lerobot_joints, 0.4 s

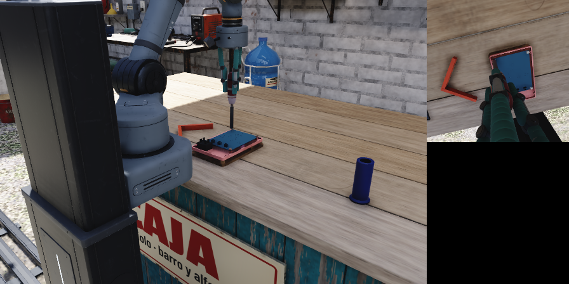R joints -49 45 25 86 -23 81 -49, 545 151 941, 0 0 -100, 51 -86 0, 30. Torso joints 665. Base. Camera -356 -622 1242, 67 64 -38, 69 -73 -2
{"j1.pos": -49.5, "j2.pos": 44.8, "j3.pos": 25.2, "j4.pos": 85.9, "j5.pos": -23.3, "j6.pos": 81.5, "j7.pos": -49.2, "grip.pos": 23, "t1.pos": 664.8, "forward.pos": 0.0, "left.pos": 0.0, "turn_left.pos": 0.0}

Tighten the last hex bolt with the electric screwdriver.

{"j1.pos": -49.4, "j2.pos": 44.7, "j3.pos": 24.8, "j4.pos": 85.8, "j5.pos": -23.8, "j6.pos": 81.6, "j7.pos": -49.1, "grip.pos": 0, "t1.pos": 664.6, "forward.pos": 0.0, "left.pos": 0.1, "turn_left.pos": 0.0}
